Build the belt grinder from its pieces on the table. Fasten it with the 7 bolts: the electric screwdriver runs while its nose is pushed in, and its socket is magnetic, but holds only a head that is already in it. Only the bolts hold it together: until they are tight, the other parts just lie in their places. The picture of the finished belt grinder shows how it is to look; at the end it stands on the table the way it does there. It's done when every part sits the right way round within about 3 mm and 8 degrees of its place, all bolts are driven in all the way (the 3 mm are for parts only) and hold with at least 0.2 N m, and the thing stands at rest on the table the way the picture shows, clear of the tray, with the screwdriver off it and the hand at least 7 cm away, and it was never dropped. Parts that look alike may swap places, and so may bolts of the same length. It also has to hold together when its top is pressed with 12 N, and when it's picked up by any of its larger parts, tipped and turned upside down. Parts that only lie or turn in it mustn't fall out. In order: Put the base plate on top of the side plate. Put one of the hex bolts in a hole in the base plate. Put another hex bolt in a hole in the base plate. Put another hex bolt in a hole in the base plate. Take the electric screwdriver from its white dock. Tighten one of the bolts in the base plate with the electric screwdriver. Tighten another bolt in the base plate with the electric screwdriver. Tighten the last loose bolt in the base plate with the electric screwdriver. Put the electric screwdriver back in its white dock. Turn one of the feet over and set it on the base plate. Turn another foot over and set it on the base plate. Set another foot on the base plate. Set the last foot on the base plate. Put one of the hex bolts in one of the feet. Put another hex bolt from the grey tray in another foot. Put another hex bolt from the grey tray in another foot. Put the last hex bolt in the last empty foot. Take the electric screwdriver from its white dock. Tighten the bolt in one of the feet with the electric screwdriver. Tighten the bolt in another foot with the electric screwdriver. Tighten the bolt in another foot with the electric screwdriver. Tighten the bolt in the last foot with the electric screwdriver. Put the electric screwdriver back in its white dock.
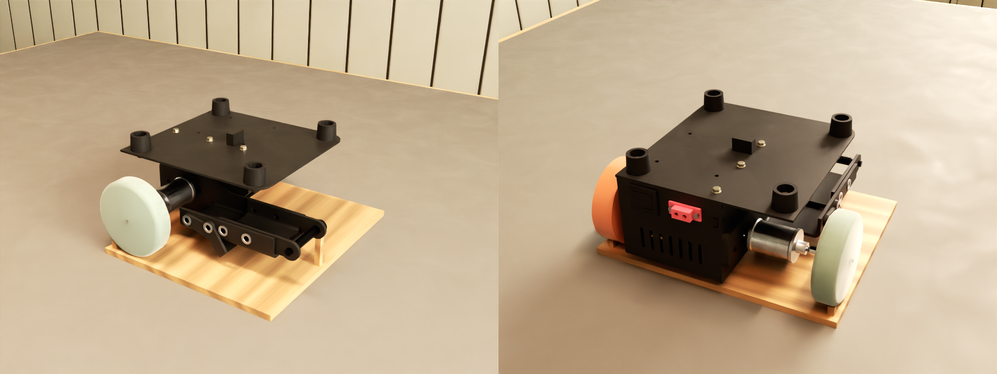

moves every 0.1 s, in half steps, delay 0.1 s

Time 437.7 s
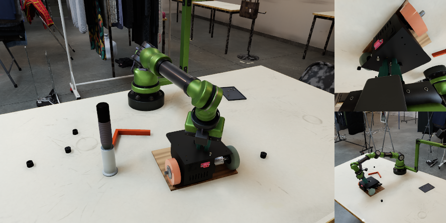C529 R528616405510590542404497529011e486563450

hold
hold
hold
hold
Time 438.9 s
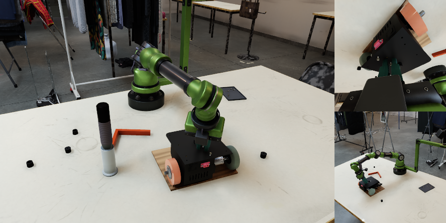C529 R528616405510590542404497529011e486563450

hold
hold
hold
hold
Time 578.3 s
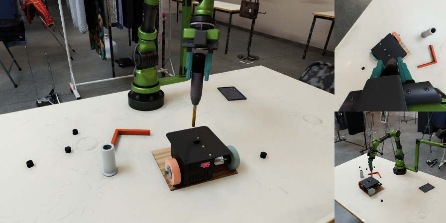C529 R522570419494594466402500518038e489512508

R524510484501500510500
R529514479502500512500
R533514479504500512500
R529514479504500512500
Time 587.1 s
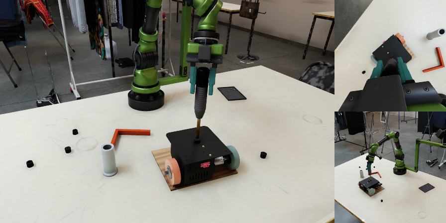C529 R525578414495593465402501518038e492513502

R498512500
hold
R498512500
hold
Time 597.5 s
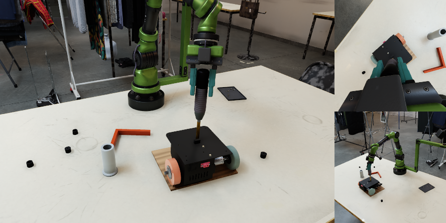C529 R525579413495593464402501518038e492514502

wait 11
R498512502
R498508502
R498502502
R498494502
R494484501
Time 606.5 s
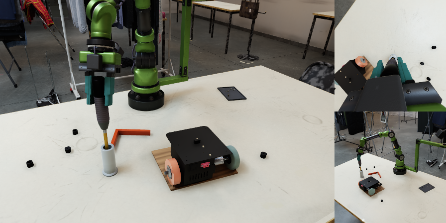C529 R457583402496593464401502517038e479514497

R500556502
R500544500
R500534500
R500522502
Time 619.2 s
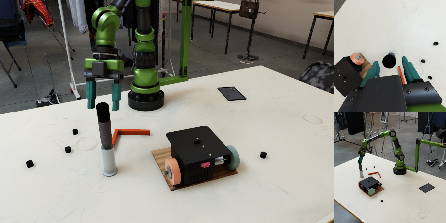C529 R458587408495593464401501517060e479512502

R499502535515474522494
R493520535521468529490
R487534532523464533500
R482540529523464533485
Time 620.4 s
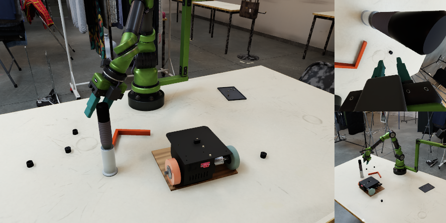C529 R444604425450586490436456437034e483514497

R461546510532462522500
R459544510531462520500
R457546510531460518500
R457550510531458518500
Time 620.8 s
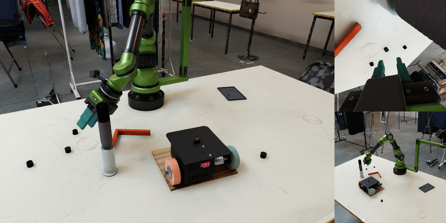C529 R435614428438578494466466413034e484518488

R457550508531458516500
R457550508532460513500
R463546508528464512500
R471538506522472509500
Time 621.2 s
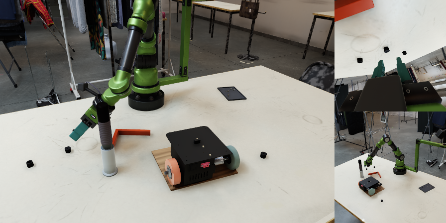C529 R425625429432572491499487401034e485523479

R480526503515480504500
R488516504510488502500
hold
R500502500
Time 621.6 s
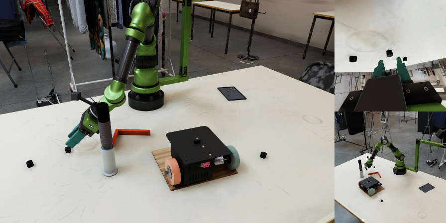C529 R420632431430571489515500401034e485527474

hold
hold
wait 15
R496506499
R493516497
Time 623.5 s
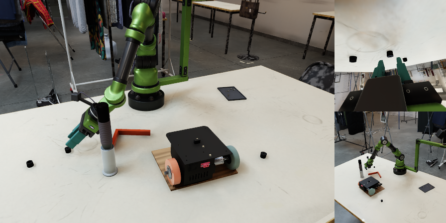C529 R420632431430570489515500401034e485527474

R490524498
R487528496
R490522498
R494512499
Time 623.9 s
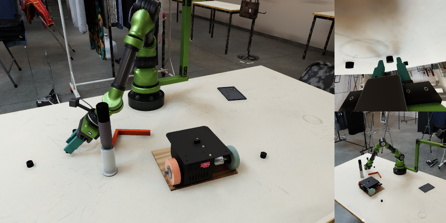C529 R418637430430570489515500401034e485531470

R498506500
hold
R500500500
hold
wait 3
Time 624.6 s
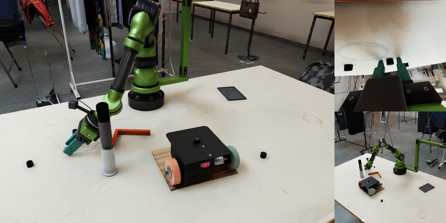C529 R417638430430570489515500401034e485533468

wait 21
R502498502
hold
hold
hold
hold
hold
hold
hold
hold
hold
hold
hold
hold
hold
hold
hold
hold
hold
hold
R500500500500500500466
hold
hold
hold
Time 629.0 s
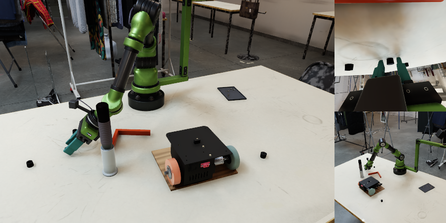C529 R418638430430570489515500401034e485532469

hold
hold
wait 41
R500498500
R502494500
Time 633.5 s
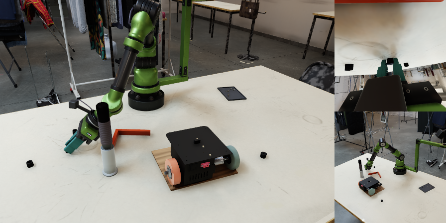C529 R418638430430570489515500401018e485532469

R506488501
R512484500502500500500
R526482500507502495500
R543480502513504492500
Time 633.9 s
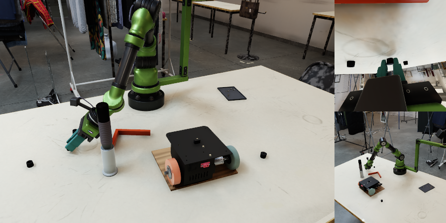C529 R420635430430571490515502401018e485530471

R557480504517506489500
R572486506520506485500
R580488508525506478500
R584486510526506472500
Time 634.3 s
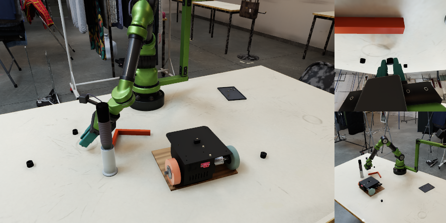C529 R434632431438578503512514402018e483526475

R589486513527504464500
R589490513524502458500
R587496511522500454500
R581500514517498451500
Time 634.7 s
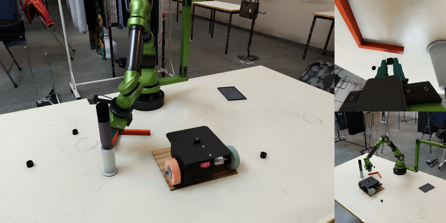C529 R453629434462590520516528405018e480524478

R575504517511498450500
R571508518507496448500
R568512520504494447500
R568514520502494445500
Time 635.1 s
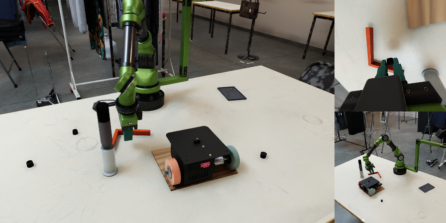C529 R470630438497596527530527408018e474523480

R568516520500496445500
R568518522500496445500
R564518521500496447500
R557518518501496451500
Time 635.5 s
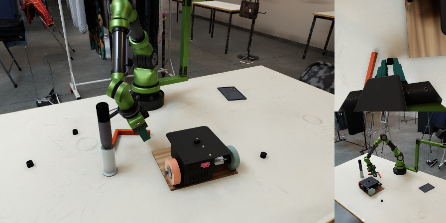C529 R485633442535589528541512410018e465525479

R544516514502496459500
R532514509502498471500
R519512505499500482500
R507512503
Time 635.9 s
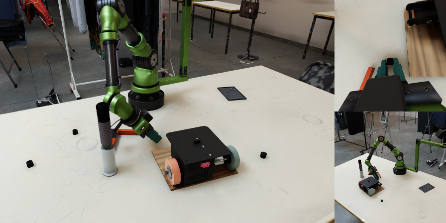C529 R494637445557577530545501411018e456531475

R500512500500500498500
R500508500
hold
hold
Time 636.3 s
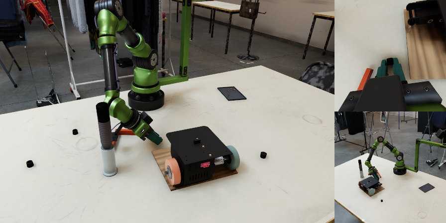C529 R494639445559575530545500411018e454533474

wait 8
R500502500500500500515
hold
hold
hold
hold
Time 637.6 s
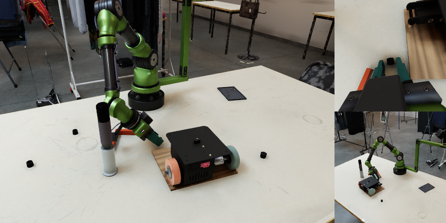C529 R494639445559575530545500411033e454533474

hold
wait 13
R500500500500500502500
R500498500497500507500
R500498500492500515500
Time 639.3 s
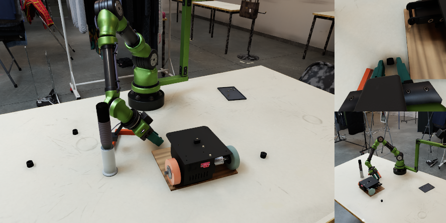C529 R494639445558576530545500411033e454533474

R502498500486500528500
R502500502482500539500
R500500502478500544500
R498500500476500546500
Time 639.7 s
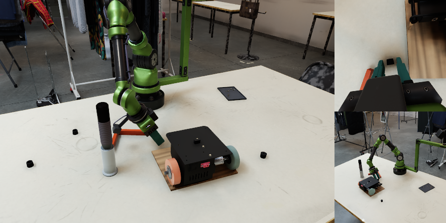C529 R495639445542588522545501411033e463526479

R498502500476500546500
R500502500476500546500
R500500500476500546500
R498498500476500546500
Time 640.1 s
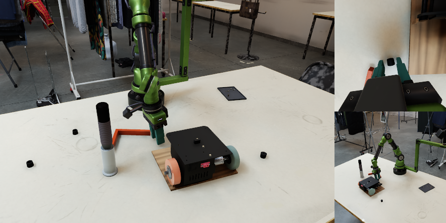C529 R494639445513599507545501411033e479519487

R498496500476500546500
R500494500476500546500
R502492500476500546500
R502490500476502546500
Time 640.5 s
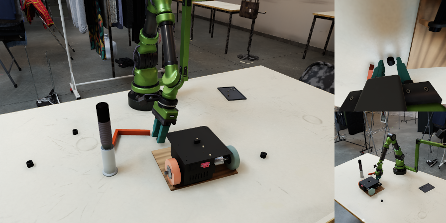C529 R494638445474596487546500411033e496518493

R504488501476502546500
R508488501476500546500
R511490504477500548500
R513490506476500546500
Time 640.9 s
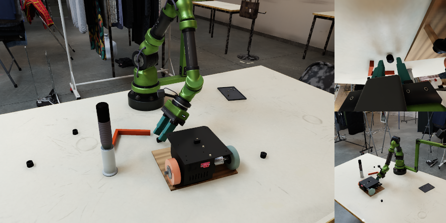C529 R495636445443577472545500411033e514523497

R515488506476500544500
R513490506479500537500
R509494505486500526500e552544521
R506496501492500517500
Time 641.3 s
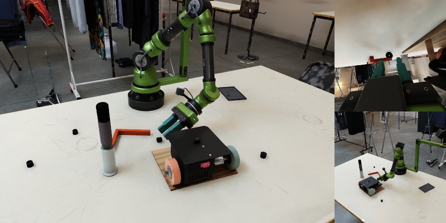C529 R498633446422549461545499411033e531534501

hold
hold
hold
hold
hold
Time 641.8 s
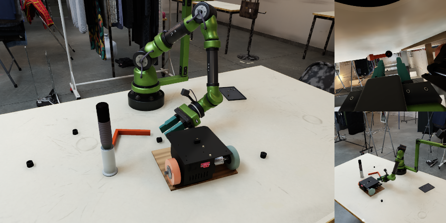C529 R499633447419542459545500411033e535538502

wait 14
R496504501
R492510499
R489518496
R487524494
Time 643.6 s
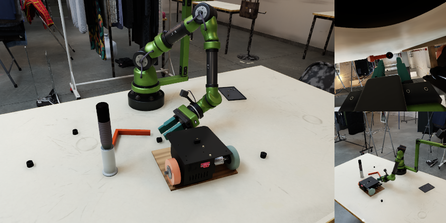C529 R497634446419542459545500411033e536539502

R489520496
R493510497
R496504499
hold
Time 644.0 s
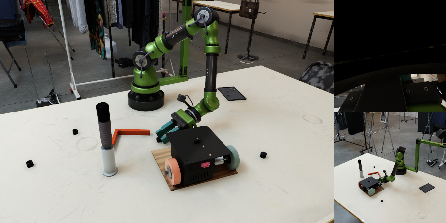C529 R495638445419542459545500411033e537542500

R500500500
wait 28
R502500498
hold
R500500500
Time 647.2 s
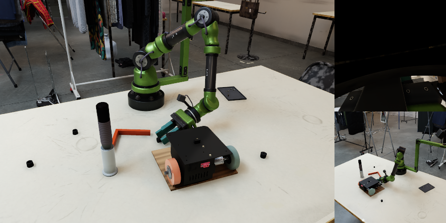C529 R495638445419542459545500411033e537542500

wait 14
R500500500500500500467
hold
hold
hold
hold
hold
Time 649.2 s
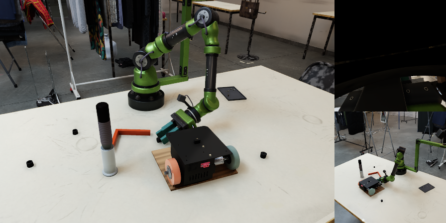C529 R495638445419542459545500411029e537542500

hold
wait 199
R500498500
R500492500
R500486500
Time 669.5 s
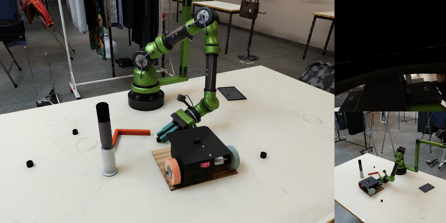C529 R495637445419542459545500411017e537542500

R500476498499504494500
R500468498496508486500
R502464498493514477500
R504462497491518469500
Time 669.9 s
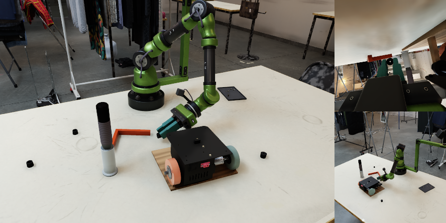C529 R496632445421547462541495409017e533536501

R503462493488524461500
R501464492487528455500
R501468492487528455500
R505470491485528456500
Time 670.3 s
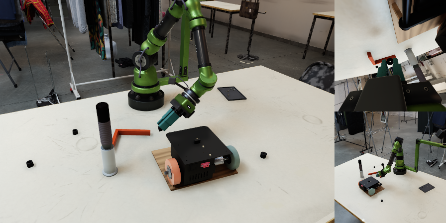C529 R496623444432567470519477405017e518523502

R508472487485530456500
R510472482488532457500
R509472478488532457500
R509472476486530458500
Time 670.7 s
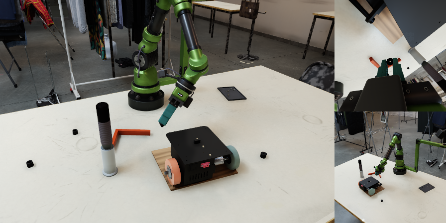C529 R498617441451584476487466407017e503516505

R508474475486530458500
R510474474486532460500
R510474474486532460500
R508476475486532460500
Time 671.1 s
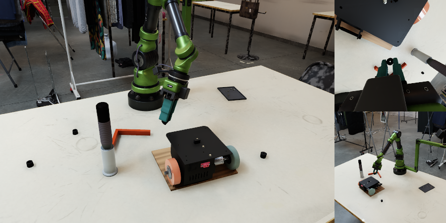C529 R500611435474593475454465418017e493512508

R508478475484532460500
R508484475484534460500
R509492476486534462500
R511498478486534462500
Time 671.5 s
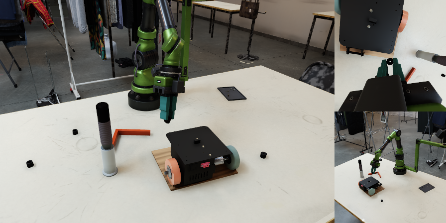C529 R502607429496595468426476437017e487511511

R509508480487536464500
R507518481487538468500
R506522483490534473500
R502522488493528479500
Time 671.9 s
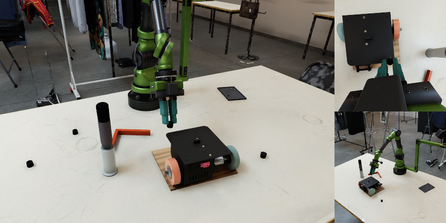C529 R504610425510590458408492462017e486511510

R499516492496522486500
R497510494497514492500
R498506498
hold
